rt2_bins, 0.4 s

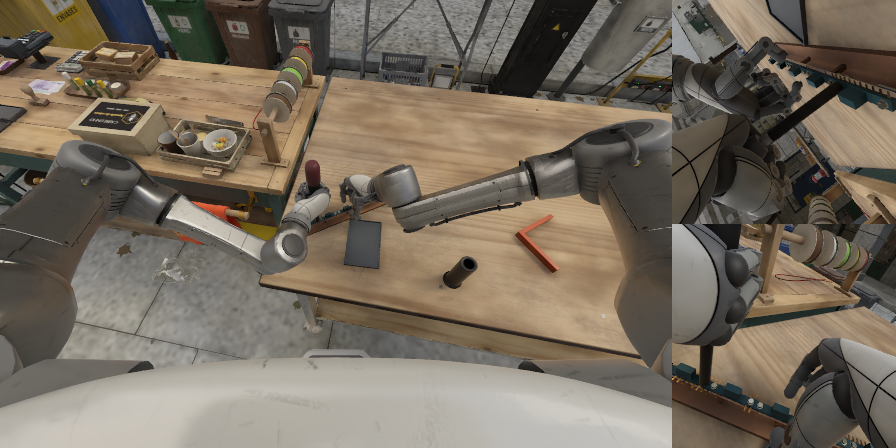R 577 -33 38, -10 23 -97, 93 38 0, 21, tips 15 25 122, 17 77 123, 7 47 80, -11 44 71. L 597 87 133, 92 39 -9, -38 92 10, 0, tips 23 -67 113, 22 -45 68, 6 -43 69, -11 -40 63. Base. Head 0 58. Camera 124 0 682, 53 0 -85, 0 -100 0

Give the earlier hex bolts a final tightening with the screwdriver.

0 128 128 128 128 128 128 204 128 128 128 128 128 128 128 128 128 128 128 128 128 128 131 128 128 128 255 128 128 128 128 128 128 127 128 128 128 128 128 128 128 128 128 128
